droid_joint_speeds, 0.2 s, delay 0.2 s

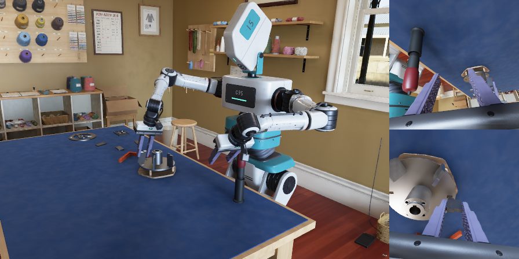R joints 105 27 -120 83 -88 77 -26, 552 -229 105, 10 -25 -96, 98 -15 15, 33. L joints 90 59 -91 78 135 -87 92, 468 244 208, -19 -68 -71, 96 -26 0, 62. Torso joints 330. Base. Camera 1215 1081 622, -58 -78 -26, -81 59 3

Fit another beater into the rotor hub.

[-0.02, -0.02, 0.00, -0.01, -0.01, -0.01, 0.02, 0.83, 0.00, -0.01, 0.00, -0.01, 0.00, 0.00, 0.00, 0.51, 0.000, 0.000, 0.000, 0.00]
